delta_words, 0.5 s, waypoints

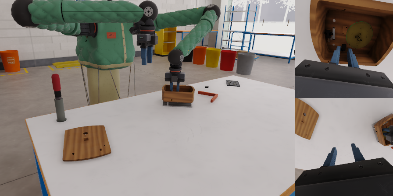R -1 177 969, -1 100 0, 43 0 90, 46. L 163 401 1193, 2 100 1, 97 -2 -23, 23. Camera 477, 0 34 94, 100 -1 0

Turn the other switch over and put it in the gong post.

R right 0 tipaway 0 L right 28 up 66 away 35 tipnear 1 ccw 11 open 3
